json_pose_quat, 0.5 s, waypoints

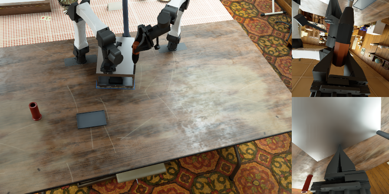R 303 -151 893, 8 10 -99, 47 87 13, 0. L 346 -53 1067, 11 -93 -34, 99 12 0, 34. Camera 1401 -410 2071, -58 25 -78, 29 95 9
{"right": {"position": [0.303, -0.151, 0.893], "rotation": [0.029, 0.247, 0.967, 0.059], "gripper": 0.000}, "left": {"position": [0.346, -0.053, 1.067], "rotation": [0.428, 0.542, 0.615, -0.381], "gripper": 0.034}}

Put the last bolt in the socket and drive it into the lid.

{"right": {"position": [0.301, -0.147, 0.897], "rotation": [0.020, 0.249, 0.966, 0.068]}, "left": {"gripper": 0.023}}
